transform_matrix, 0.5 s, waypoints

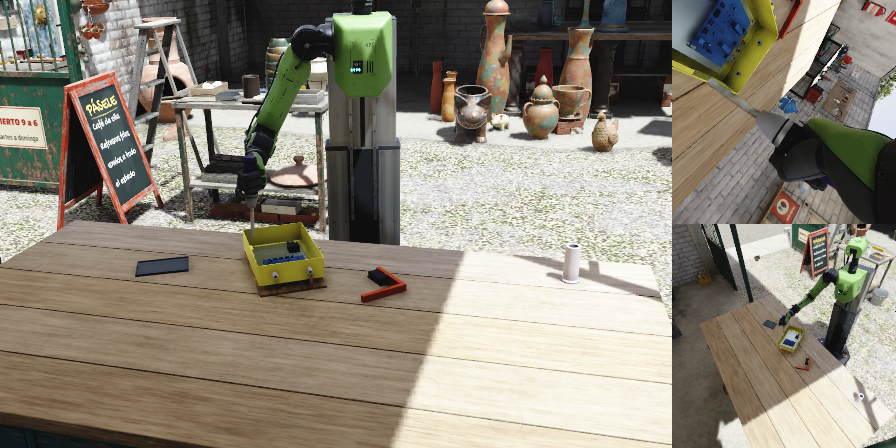R 576 -357 1026, 73 -67 -12, 65 74 -18, 0, tips 37 65 102, 20 35 72, 6 34 71, -9 30 67. Base. Camera 2279 -59 1590, -93 -2 -37, -1 100 -3
matrix: -0.211 0.650 0.730 0.576 -0.055 0.737 -0.673 -0.357 -0.976 -0.182 -0.120 1.026; gripper: 0.000; thumb: 0.037 0.065 0.102; index: 0.020 0.035 0.072; middle: 0.006 0.034 0.071; ring: -0.009 0.030 0.067
base: 0.000 0.000 0.000

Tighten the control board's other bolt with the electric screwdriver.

matrix: -0.232 0.637 0.735 0.583 -0.043 0.749 -0.662 -0.335 -0.972 -0.185 -0.147 0.977; thumb: 0.034 0.072 0.098; index: 0.022 0.045 0.054; middle: 0.006 0.042 0.055; ring: -0.011 0.042 0.049
